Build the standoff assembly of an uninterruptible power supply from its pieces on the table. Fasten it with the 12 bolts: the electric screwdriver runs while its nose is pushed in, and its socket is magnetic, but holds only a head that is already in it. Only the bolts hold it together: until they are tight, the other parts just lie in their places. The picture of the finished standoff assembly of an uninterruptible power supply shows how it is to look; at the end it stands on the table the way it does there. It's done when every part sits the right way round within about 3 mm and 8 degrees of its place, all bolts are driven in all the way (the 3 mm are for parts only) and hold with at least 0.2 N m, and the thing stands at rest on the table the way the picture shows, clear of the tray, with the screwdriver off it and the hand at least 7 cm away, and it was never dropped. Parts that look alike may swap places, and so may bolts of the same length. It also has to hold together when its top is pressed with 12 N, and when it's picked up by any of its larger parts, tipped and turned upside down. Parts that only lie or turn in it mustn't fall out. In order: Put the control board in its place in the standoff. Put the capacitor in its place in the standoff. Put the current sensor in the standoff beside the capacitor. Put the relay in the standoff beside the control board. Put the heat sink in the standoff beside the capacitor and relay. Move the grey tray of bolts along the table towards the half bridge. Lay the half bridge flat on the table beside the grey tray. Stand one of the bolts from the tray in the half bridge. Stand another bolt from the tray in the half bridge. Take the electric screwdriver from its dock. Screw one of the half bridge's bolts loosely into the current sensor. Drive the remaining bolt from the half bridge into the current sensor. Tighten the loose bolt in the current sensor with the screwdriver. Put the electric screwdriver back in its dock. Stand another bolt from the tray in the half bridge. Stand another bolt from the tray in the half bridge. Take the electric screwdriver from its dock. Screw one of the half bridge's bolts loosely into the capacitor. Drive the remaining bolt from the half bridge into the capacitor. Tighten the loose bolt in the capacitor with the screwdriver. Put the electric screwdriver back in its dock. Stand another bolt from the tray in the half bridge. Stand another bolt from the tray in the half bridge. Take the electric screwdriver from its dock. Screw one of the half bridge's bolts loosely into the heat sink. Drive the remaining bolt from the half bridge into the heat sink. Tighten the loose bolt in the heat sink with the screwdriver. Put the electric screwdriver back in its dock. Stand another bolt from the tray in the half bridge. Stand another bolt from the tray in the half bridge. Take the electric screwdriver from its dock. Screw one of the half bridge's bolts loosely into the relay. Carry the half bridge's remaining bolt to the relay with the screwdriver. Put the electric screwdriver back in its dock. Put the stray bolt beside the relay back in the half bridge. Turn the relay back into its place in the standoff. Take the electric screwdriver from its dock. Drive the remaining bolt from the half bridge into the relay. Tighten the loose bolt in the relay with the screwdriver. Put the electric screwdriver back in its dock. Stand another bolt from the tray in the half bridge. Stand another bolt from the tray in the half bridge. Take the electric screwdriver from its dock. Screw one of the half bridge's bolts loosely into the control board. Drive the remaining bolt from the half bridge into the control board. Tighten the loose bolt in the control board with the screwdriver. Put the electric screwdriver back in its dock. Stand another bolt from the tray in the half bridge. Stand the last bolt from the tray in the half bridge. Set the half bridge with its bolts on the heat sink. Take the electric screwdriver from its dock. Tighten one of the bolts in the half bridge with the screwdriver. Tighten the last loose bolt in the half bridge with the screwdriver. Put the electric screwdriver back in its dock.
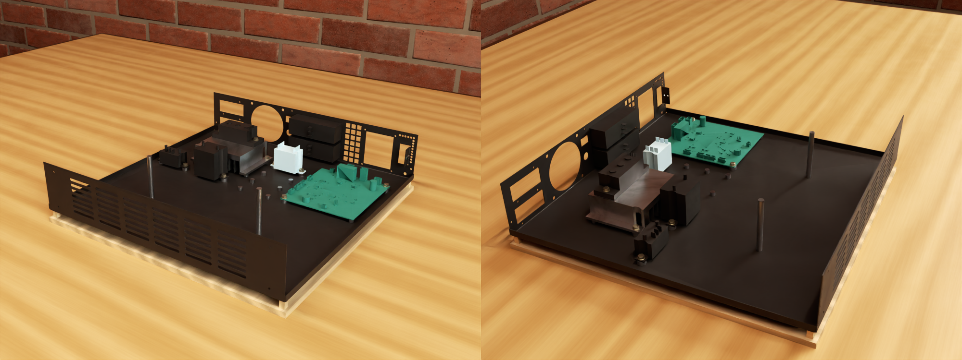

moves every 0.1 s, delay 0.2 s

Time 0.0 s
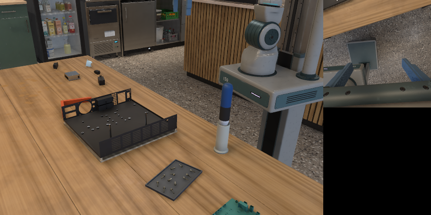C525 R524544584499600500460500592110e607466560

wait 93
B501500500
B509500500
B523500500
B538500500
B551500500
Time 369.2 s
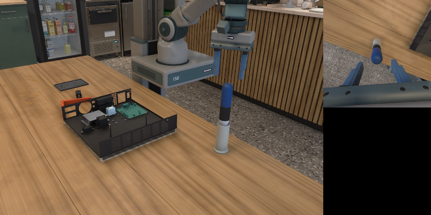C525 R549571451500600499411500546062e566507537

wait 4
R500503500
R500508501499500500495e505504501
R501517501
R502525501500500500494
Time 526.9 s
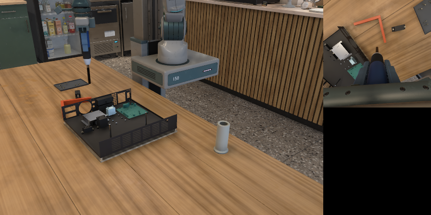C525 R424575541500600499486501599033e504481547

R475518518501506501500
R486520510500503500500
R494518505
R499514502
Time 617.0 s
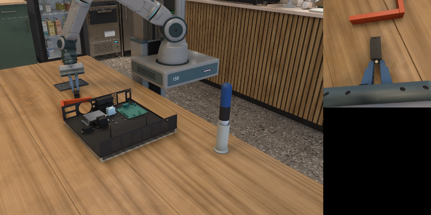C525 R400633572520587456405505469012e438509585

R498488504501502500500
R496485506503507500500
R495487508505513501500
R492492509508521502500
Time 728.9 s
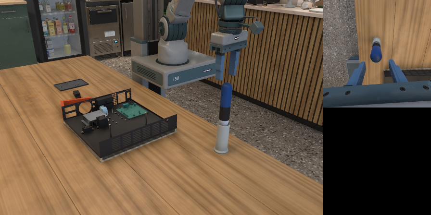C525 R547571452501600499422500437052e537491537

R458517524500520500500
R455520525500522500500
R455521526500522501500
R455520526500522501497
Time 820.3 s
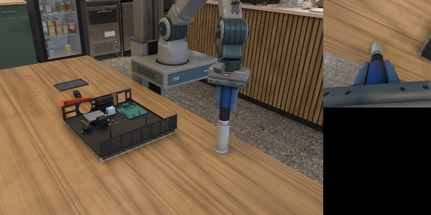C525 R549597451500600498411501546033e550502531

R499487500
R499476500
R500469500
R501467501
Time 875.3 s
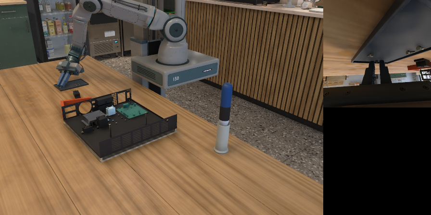C525 R378632588472562427594500465011e427530584

hold
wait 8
R500497500
R500491501
R501486500501497500500
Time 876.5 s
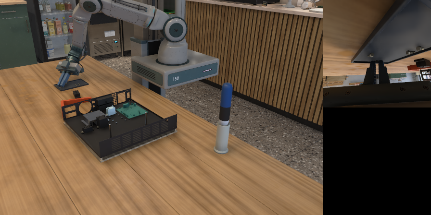C525 R377632588472562427594500465006e427530584

R503485499503492499500
R506488497506485499500
R508494496508477499500
R510499496509473499500
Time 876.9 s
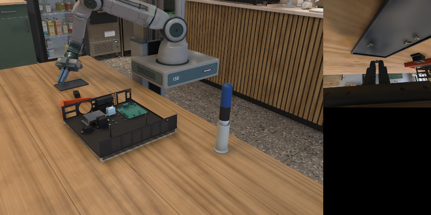C525 R378627588478564427596500471006e429527583

R510501497510471499500
R510501497511471500500e500510483
R510501498511471502500
R510501498510471503500
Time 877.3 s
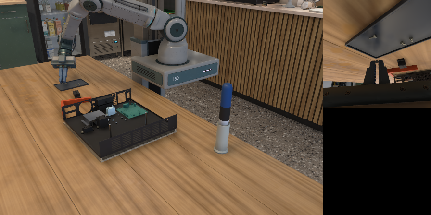C525 R382626586506574433600500509006e429528579

R509501499509471504500
R508501499509471505500
R507501499509471506500
R506500499508471507500e508500476
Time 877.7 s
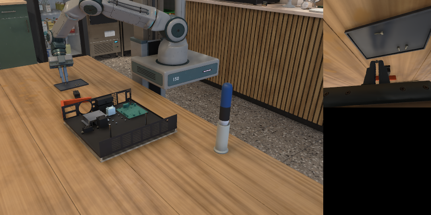C525 R386626586526583451588501548006e430530572

R506500499507471507500
R506500499507472508500
R505499499506472509500
R504499499505471509500
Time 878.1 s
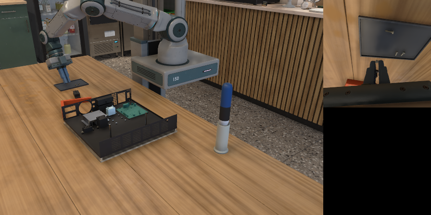C525 R388627586534590473561501579006e433530563

R503499499504471509500
R503499498503471510500
R503500497502471511500e517485483
R503500496500471511500
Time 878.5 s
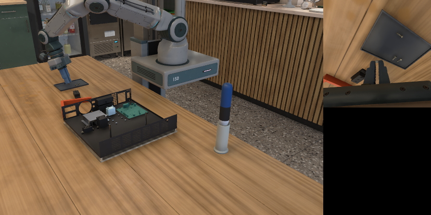C525 R389626585529595490529501596006e438526555

R503499496499472510500
R503498497498472510500
R502499496498471510500
R502499495497471510500e512479505
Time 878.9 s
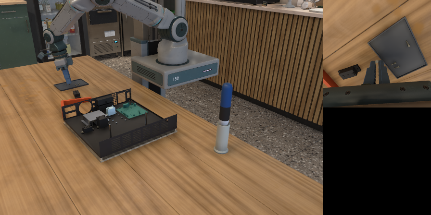C525 R390626584515599501483502599006e445519550

R503499494495471509500
R504498494494471509500
R503498494493471508500
R503498493493471507500
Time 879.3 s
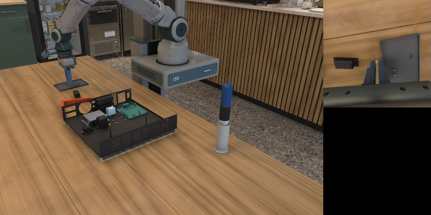C525 R391626582501600499445502583006e450510552

R503499492492471506500
R504499492491471506500
R505498493490471505500e496490529
R506498493490471504500
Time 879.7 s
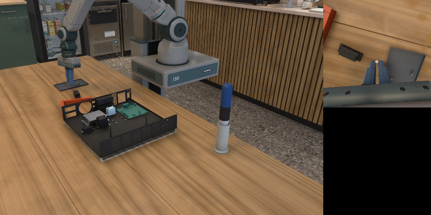C525 R392625579494599487416502554006e450502563

R506499492490471503500
R506499493490471502500
R507498493489471500500
R508498493489471499500
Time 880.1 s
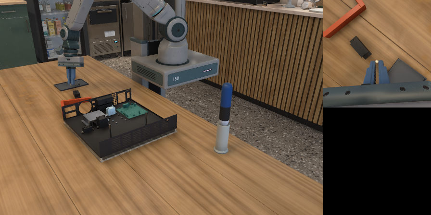C525 R394625575497596472401502516006e448499575

R508497493489471498500
R508499495491473498500
R507504496492477498500
R505508497494484498500
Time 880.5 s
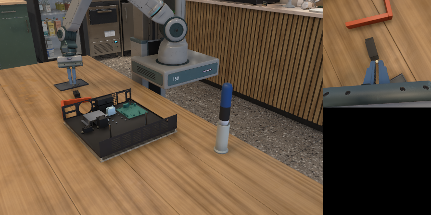C525 R397624572513591460403502474006e444501583

R503511499
R502509499
R501505500
hold
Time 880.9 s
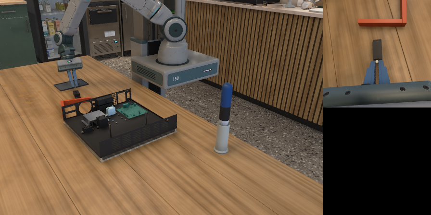C525 R399627571523588458410502456006e440506585

hold
hold
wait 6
R500502499
R499505499500500501500
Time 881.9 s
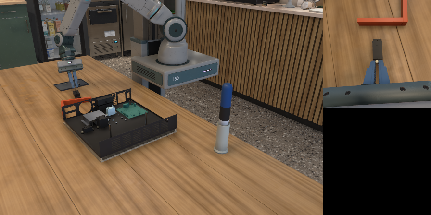C525 R399628571523588458410502457006e439507585

R499508499500501501500
R499508499
R500506499
R499504499
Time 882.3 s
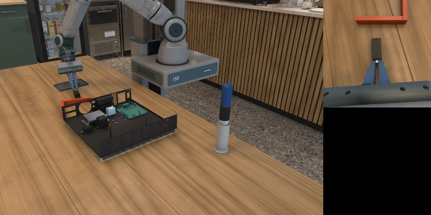C525 R399630571522588458410501457006e439508585

R500502500
R500502500
hold
hold
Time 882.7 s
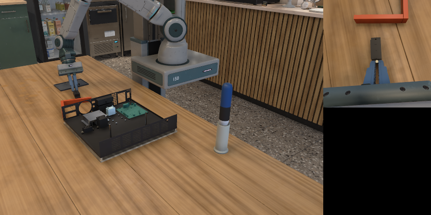C525 R399632571522588457410501457006e438509585

hold
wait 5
R500501500
hold
R500502500
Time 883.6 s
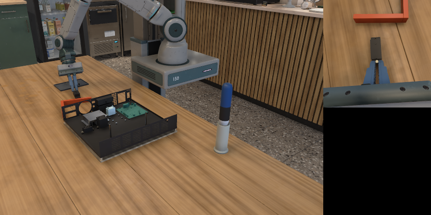C525 R399632571521588457410501457006e438509585

hold
hold
hold
hold
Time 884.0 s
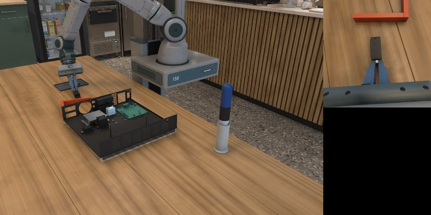C525 R399633571521588457410501457006e437509586

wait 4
R501500500499500501514
R501500500499500501506
R500500500500500500500
hold
hold
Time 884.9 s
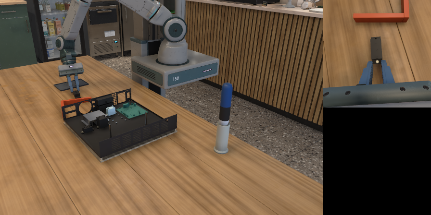C525 R399633571521588457409500458012e437509586

R500496502
R499491503
R497486505501504501500
R496485507502509501500
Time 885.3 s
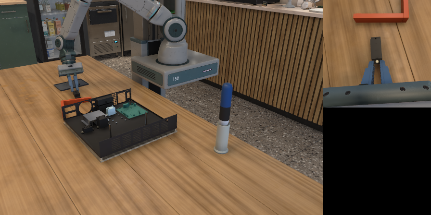C525 R399632571521588457410501457012e438509586

R495489508505517501500
R494495508508524502500
R494500508509529502500
R495501508509530501500
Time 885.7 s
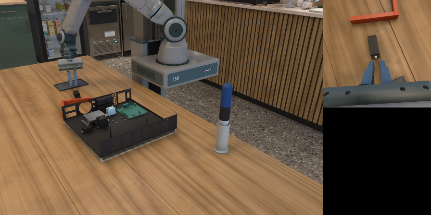C525 R397627574513590459404501473012e441504586

R494501509510530500500e510492481
R494500509510530499500
R495500509509530498500
R496500510509530497500
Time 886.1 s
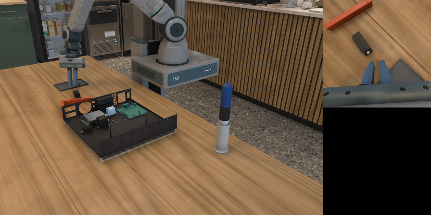C525 R395627577497594467401501510012e446500581

R497500509509530496500
R498500509509530495500
R498500509508530494500
R498500509507530494500
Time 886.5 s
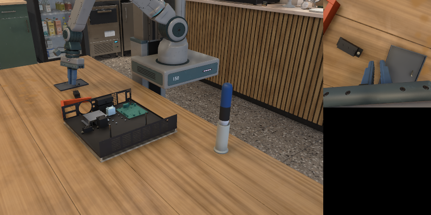C525 R393627581490598482414501551012e449499571

R498500508506530493500e501519469
R499500509505530492500
R499500508505530491500
R499500508504530491500
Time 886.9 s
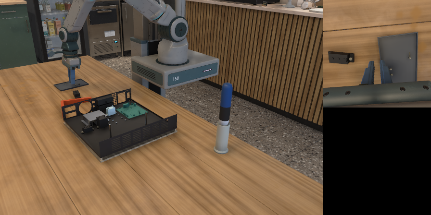C525 R393627586496600497447501585012e450505559

R500500507503530491500
R500500507502530491500
R500500507500530491500
R499500506499530490500
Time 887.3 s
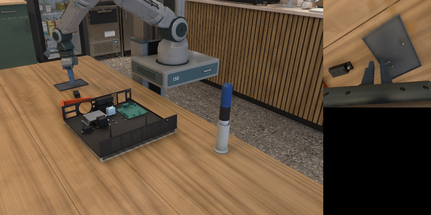C525 R393627588506600501482500598012e448513552

R499500505498530490500
R499500504498530491500e486516508
R499499503497531491500
R498499503496530492500
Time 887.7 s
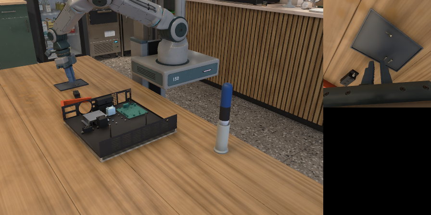C525 R393627591520598493529501596012e442520553

R497499503494530492500
R497499503493530493500
R496498503493530494500
R496498503492530494500
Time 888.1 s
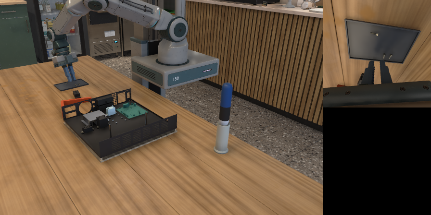C525 R392626592525594477567500574012e437524559

R496498504492530495500e492501519
R495498504491530496504
R494498503491530497500
R494498504491530498497
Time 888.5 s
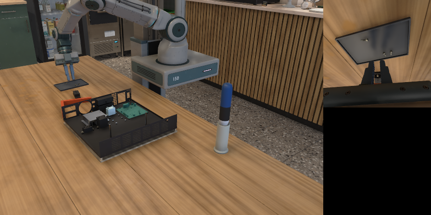C525 R390626593518589458592500540013e433525567

R493498505491530499500
R493499505490530500500e499494514
R492499506490530501500
R491498506491530502500
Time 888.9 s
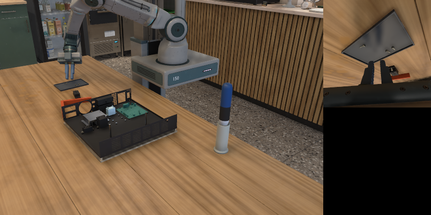C525 R388625595499582442600500498013e432523575

R491498506491530503500
R492498507492530504500
R492498508492530505500
R492497509492530506500e504493502
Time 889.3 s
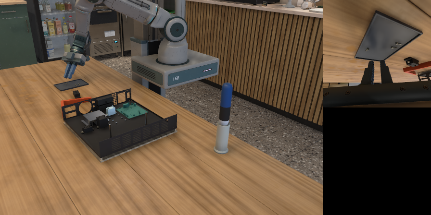C525 R384625597470573438590500457013e432520580

R493501508494526506500
R495506506496520505500
R497510503498512503500
R499513502499506501500
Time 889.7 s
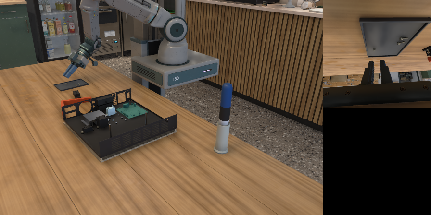C525 R381624600445565447569500428013e434517581

R499510500
hold
hold
hold
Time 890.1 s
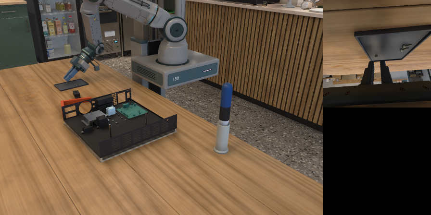C525 R380629601438562453560500420013e432520581

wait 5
R500500500500500500503
R500502500500501500500
R499504500500502500494
R499506499500503500500
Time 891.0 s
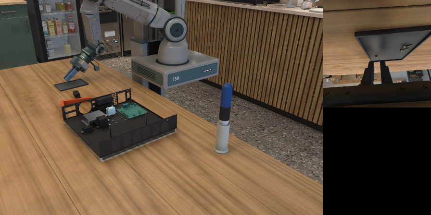C525 R380629601438562452561500421016e432520581

R499506499500503500500
R499506499
R500505500500501500500
R500504500
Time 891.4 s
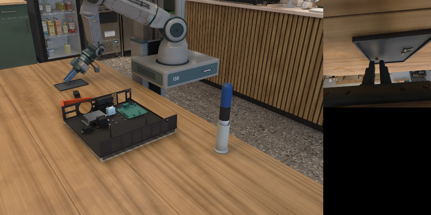C525 R380631600436562455558500418010e431521581

hold
R500502500
hold
hold
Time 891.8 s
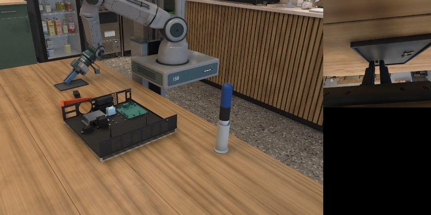C525 R380632600435562455557500418010e431522581

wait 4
R501500500
R501499500
R500499500
hold
hold
